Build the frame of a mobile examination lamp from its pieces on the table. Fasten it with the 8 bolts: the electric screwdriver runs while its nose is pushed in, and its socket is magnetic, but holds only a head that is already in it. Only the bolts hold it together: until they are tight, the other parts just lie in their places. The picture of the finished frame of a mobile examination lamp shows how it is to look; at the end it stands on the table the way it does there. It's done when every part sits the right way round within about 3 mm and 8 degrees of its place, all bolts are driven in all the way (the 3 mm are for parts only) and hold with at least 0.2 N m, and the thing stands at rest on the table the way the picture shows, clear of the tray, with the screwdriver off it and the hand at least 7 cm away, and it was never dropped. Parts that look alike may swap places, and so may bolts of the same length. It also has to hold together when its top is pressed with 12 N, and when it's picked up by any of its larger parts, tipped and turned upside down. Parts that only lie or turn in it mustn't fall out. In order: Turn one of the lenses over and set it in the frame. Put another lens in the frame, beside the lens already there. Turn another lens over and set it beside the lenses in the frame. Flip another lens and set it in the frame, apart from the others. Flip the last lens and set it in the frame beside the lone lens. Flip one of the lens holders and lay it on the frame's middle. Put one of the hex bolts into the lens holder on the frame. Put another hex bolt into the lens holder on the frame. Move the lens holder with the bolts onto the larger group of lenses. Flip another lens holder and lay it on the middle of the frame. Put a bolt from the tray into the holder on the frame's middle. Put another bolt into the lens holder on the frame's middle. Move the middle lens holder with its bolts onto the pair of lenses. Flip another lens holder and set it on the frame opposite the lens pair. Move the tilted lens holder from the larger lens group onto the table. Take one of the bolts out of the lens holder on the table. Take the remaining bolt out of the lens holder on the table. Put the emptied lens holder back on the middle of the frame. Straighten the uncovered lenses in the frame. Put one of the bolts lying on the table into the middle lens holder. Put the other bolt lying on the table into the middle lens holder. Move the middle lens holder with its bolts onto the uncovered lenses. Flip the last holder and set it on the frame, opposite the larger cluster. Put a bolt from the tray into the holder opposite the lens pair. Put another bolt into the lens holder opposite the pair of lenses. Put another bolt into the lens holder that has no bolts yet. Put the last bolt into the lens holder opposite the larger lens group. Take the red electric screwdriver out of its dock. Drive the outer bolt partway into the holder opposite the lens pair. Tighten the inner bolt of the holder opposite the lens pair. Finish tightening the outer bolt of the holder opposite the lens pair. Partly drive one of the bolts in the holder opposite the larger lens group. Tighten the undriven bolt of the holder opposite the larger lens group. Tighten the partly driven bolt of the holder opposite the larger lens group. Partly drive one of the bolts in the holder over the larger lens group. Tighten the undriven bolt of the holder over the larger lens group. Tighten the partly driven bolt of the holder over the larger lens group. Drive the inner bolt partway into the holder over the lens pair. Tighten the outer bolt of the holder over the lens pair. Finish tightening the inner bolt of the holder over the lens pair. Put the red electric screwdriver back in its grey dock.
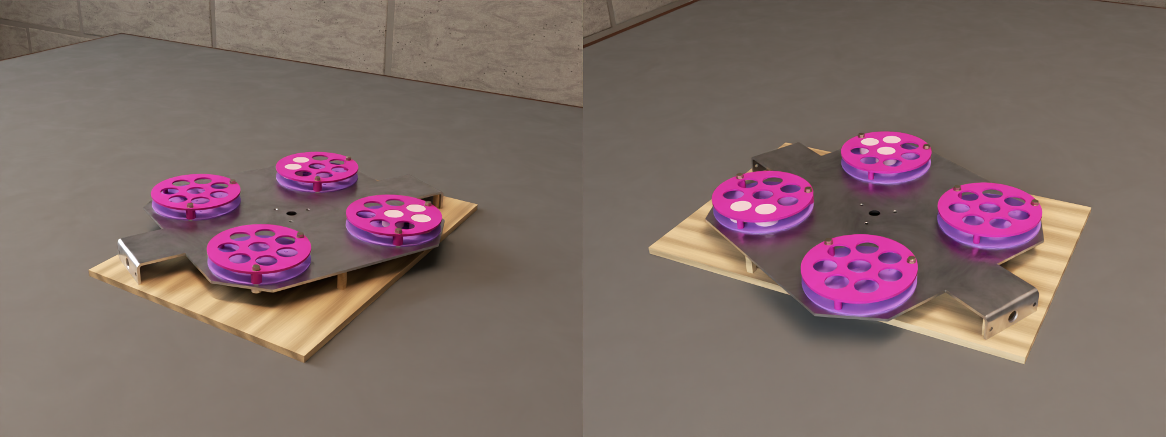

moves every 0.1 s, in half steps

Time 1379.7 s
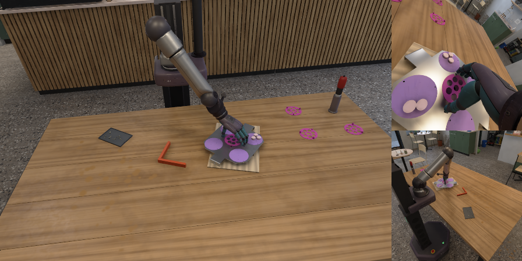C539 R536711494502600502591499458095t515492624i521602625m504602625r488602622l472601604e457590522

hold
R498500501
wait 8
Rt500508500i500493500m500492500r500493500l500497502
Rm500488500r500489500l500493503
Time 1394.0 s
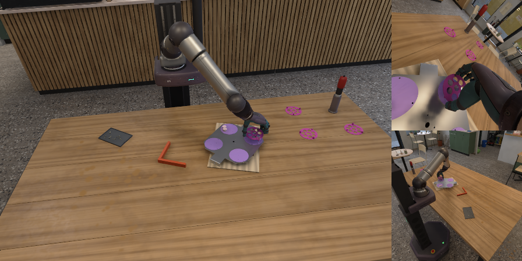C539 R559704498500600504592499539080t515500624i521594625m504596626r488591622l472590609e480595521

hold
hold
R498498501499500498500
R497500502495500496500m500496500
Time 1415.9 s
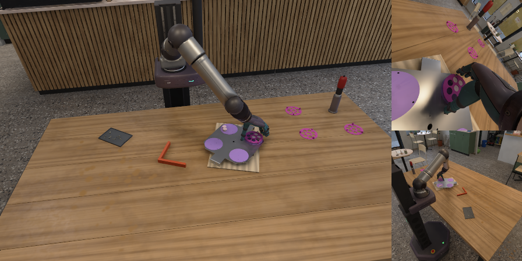C539 R559710498502600496592500539096t515490624i521602626m504603626r488604622l473600605e479598521

R498464501
R498456501
R498456501
R498462501
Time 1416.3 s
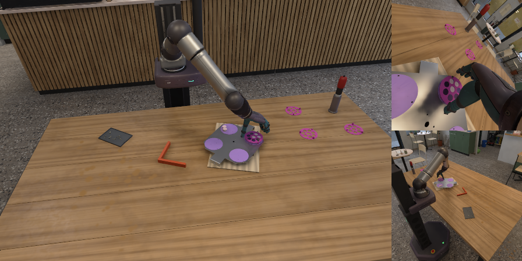C539 R558705498502600496592500539096t515490624i521602626m504603626r488604622l473600605e478594523

R498472501
R498482501
hold
hold
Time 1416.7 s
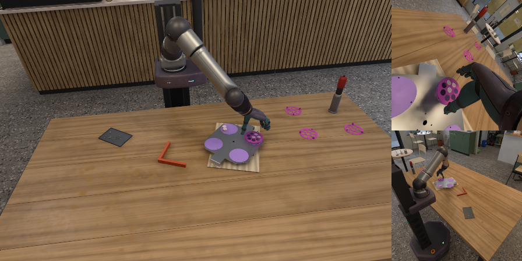C539 R558700498502600496592500539096t515490624i521602626m504603626r488604622l473600605e477592524

hold
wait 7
Ri499502499m500497500
Ri498502499m500477497r500487501l499500500
Rt500499500i496504499m500456482r500461493l502475505
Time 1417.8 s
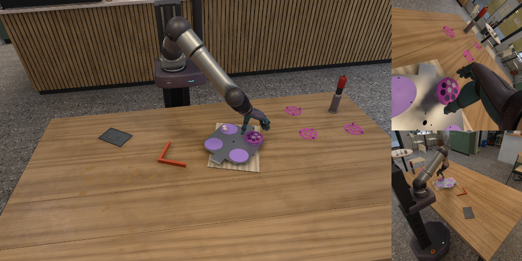C539 R558700498502600496592500539089t515490624i519600626m504587624r488594623l473598606e477592524

Rt500498499i495505498m501450460r502441465l506447491
Rm502467456r502454449l507444462
Rm502487471r502480459l503469454
Rm501497488r501497482l501495468
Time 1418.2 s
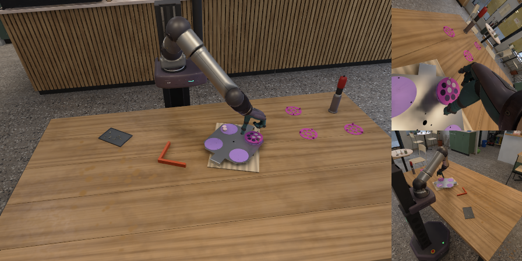C539 R558700498502600496592500539071t515489623i515605624m506544578r490539574l479537573e477592524

Rm500500496l500502491
Rm500500498r500500498l501500498
Rr500501496l500501497
Rr500500498l500500498
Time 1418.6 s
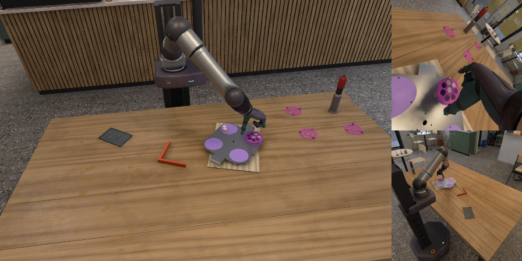C539 R558700498502600496592500539071t515488623i515605624m506544574r490540567l479539560e477592524

Rr500500498l500500499
Rr500500499l500500499
Rr500501499
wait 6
R502498506498500501500
R509498513497498502500t500504502i500498501
R523498528495496506500t500516501i500489502
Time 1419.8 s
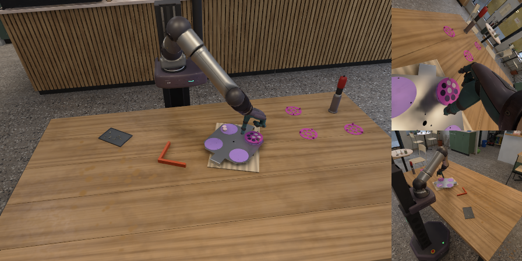C539 R559700498502600496592500539071t515488623i515605624m506543574r490540566l478539559e478591524

R536500543493492510500t500517498i500489501
R555502562489488513500t500512496i500487497
R569504578483486515500t501509491i500489491
R583506591479484512500t501510485i501487483
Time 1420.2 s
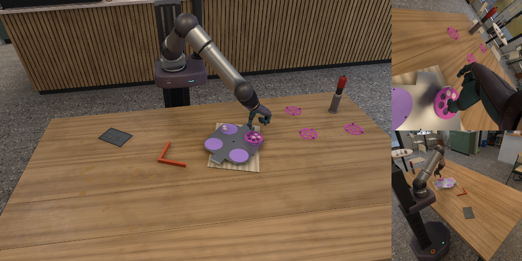C539 R565701504497600492590506543045t515507621i515589623m506543574r490540566l478539559e487589529

R589506599477484512500t501511487i501489486
R591506602475484506500t501511492i501490492
R591506605476482500500t501508498i501494499
R590506608476482495500t500505498i501495498m500500499r500500499
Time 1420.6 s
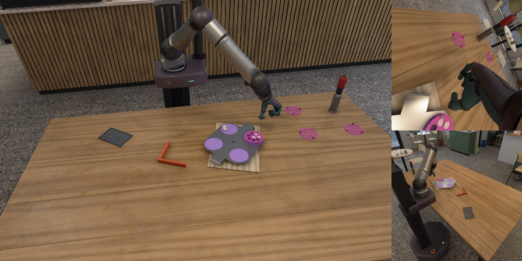C539 R581702521492597478585518550021t517522607i517572608m506543574r490540566l478539559e502587539

R589506606477482489500t500509497i501490496m500500497r500500497l501500498
R587506607478482484500t501514495i502485494m500500497
R586506605480480480500t501514496i502487496m500500497r500500497l501501497
R586506605485478476500t501508498i501493499m500500497r500500497
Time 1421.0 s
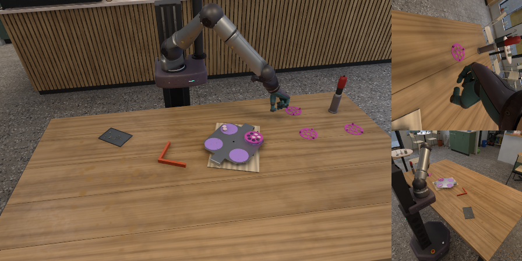C539 R596703536502594466581519556000t517536602i519558602m506543571r490540563l479539557e512587548

R588506604488478474500t501507498i501494499m500500497r500500497l501500498
R586506601493478470500t501506499i501495500m500500497r500500497l500500498
R583506598495476469500t499491505i498508505m500500503r500500502l500500502
R575504586498478470500r500500503
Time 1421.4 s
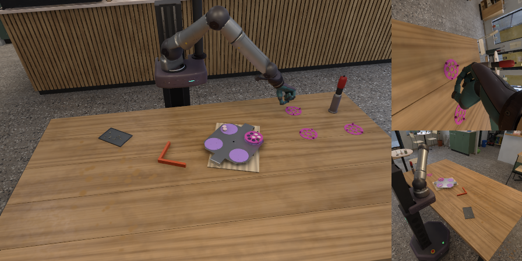C539 R609704550517591462577512563000t518541602i520554603m506543567r490540560l479540555e518591551

R565504576500480473500m500500506
R549502558502484479500t500497501m500500502r500500502l500500502
R535502541501488484500m500500502r500500502
R520500525r500500502l500500502
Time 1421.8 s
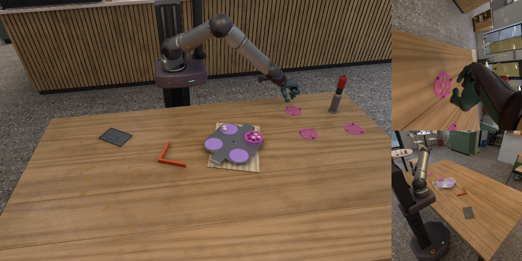C539 R620705562534587465570502572007t517531606i518563607m506543573r490540564l479540558e521598548

R509498513501496494500r500500502
hold
hold
hold
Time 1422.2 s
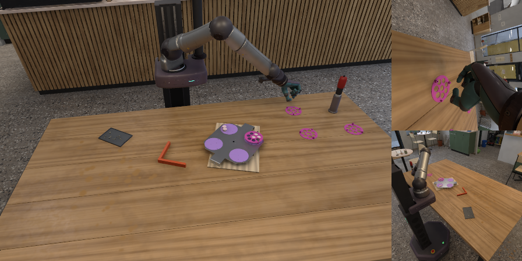C539 R622705564536587466569500573007t517531606i518563607m506543574r490540566l479540560e521600546

hold
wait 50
R497500502
R495506504496500495500
R492514506491500491500
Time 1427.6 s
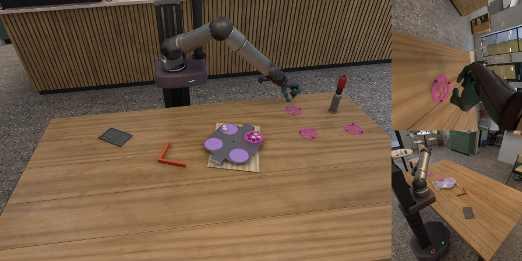C539 R622706564537586465569500573007t517531606i518563607m506543574r490540566l479540560e521600546

R488526511485500483500
R483538515479500478500e513526498
R481548518477500475500
R482552516477502475500
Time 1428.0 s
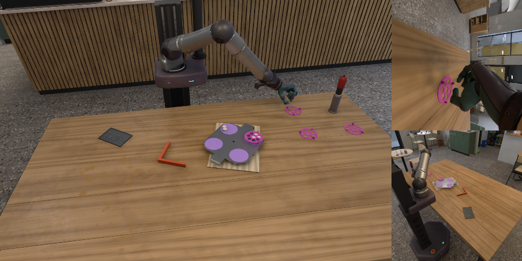C539 R620712566546577457569500573007t517531606i518563607m506543574r490540566l479540560e522603546

R487548512482502481500
R489542508488502487500
R494532505
R497526502
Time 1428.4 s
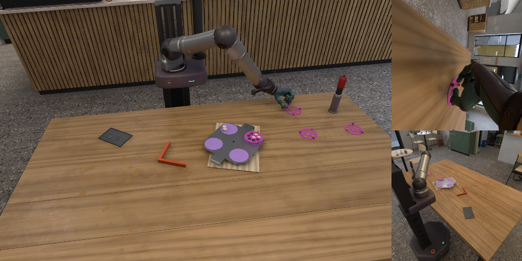C539 R619718566551571451569500572007t517531606i518563607m506543574r490540566l479540560e525609546

R498516501
hold
R498502501
hold
hold
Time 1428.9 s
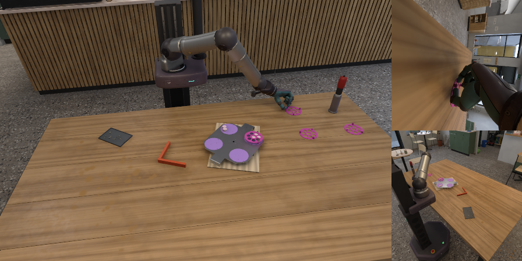C539 R619720566551571451569500572007t517531606i518563607m506543574r490540566l479540560e526611545

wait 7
Rt500502500i500498500
Rt500505500i500495500
hold
Ri500495500
Ri500495500
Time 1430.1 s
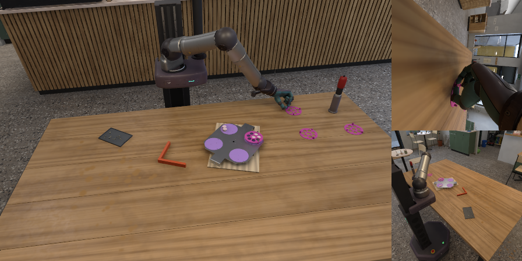C539 R619720566551571451569500572000t517536607i518558608m507543574r490540566l479540560e526611545

Rt500501500i500495500
Rt500498499i500500499
Rt501501498i501499498m500500498r500500498l500500498
Rt501502498i501497498m500500497r500500497
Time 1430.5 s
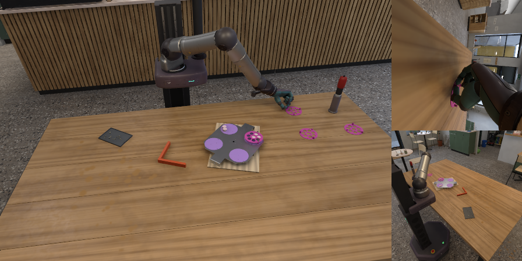C539 R619720566551571451569500572000t518536605i519555607m507543573r491540565l479540558e526611545

Rm500500497l500500497
Rm500500497r500500497
Rt500502499m500500497r500500497l500500498
Rm500500497l500500498
Rt500503499r499501498l500501498
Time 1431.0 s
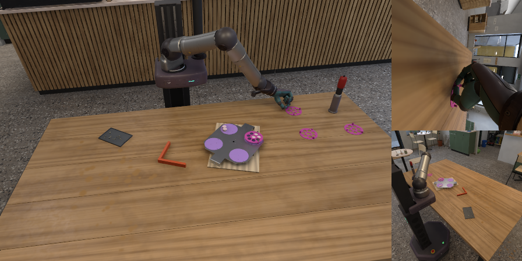C539 R619720567551571451569500572000t518536606i519555607m507543569r491540561l479540556e526611545

Rm500501498
Rr500501499
Rr500501499l500500499
Ri500497499
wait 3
R498496501502500503500
R498492501506500508500
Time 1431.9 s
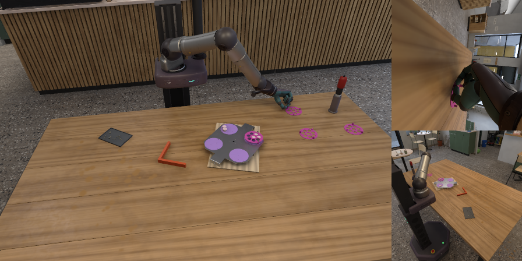C539 R619720567551571451569500572000t517536606i519555608m507544566r490542559l478541553e526611545

R501484502512504513500
R504478502517508517500
R505474504522518521500
R508472504525524521500
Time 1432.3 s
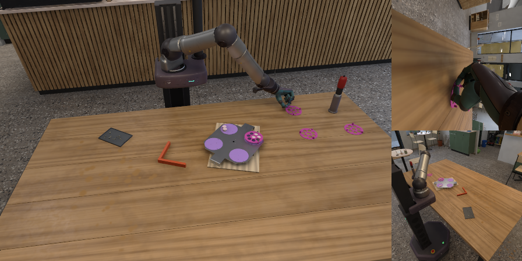C539 R619718567543578455572500569000t518536606i519555608m507544566r490542559l478541553e526607548

R509472506525532521500
R510472507527534520500
R512472506527536520500
R512472503528536519500
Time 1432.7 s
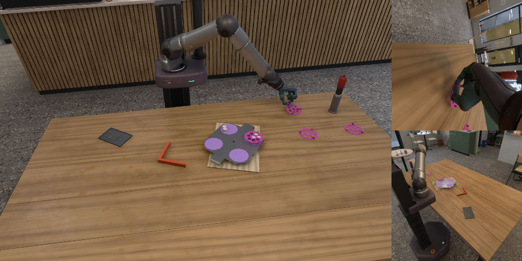C539 R620715567528587461582499558000t518536606i519555608m507544566r490542559l478541553e529600558

R513472501529536516500
R513474501529536516500
R512474499529536513500
R512476499531536512500
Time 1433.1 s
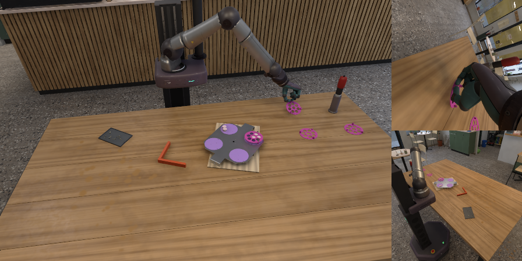C539 R622711568513595471591500541000t518536606i519555608m507544566r490542559l478541553e531596569

R512474499531536509500
R510476497531536509500
R511478495533536508500e510500535
R509482496533536508500
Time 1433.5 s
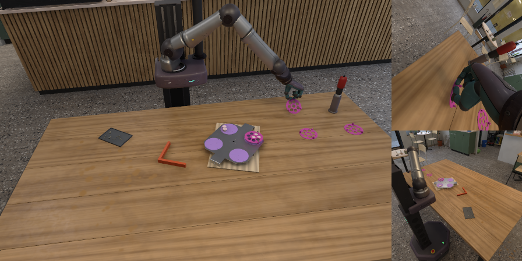C539 R623708568504599487598499522000t518536606i519555608m507544566r490542559l478541553e532594575

R510482493534536505500
R508484494534536503500
R506484491533536501500t500503499i501497498
R505486489534534500500
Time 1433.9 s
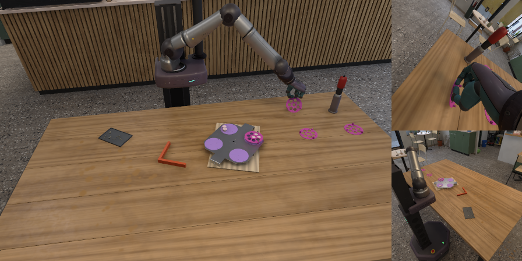C539 R625705567500600507600500500000t518536606i519555608m507544566r490542559l478541553e533595576

R503486488536532499500
R503486488539530496500
R501486487541526495500
R499488486544522493500
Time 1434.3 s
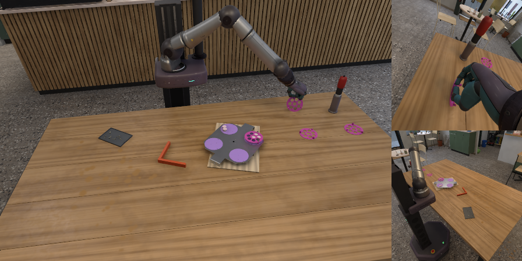C539 R626704566504597524599500485000t518536606i519555607m507544566r490542559l478541553e531595569

R497490485546516492500
R497490485545510490500
R495494484546504489500
R494494485546502489500
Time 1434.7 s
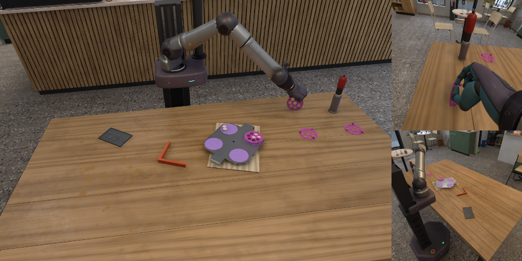C539 R626702564511587549597500476000t518536606i519555607m507544566r490542559l478541553e527599556

R493500483548500488500
R493502483548500488500
R494506482548500488500
R494508482546500489500
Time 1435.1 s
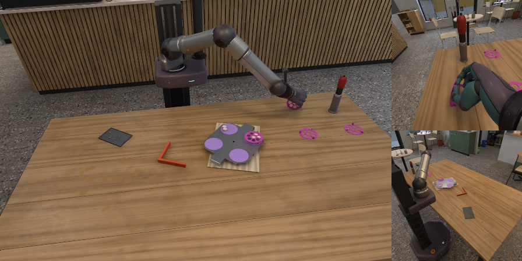C539 R625702562516571569597500476000t518536606i519555607m507544566r490542559l478541553e524609543

R494512482546500489500e493580453
R493514480546502489500
R492518481546502489500
R493520483542500489500
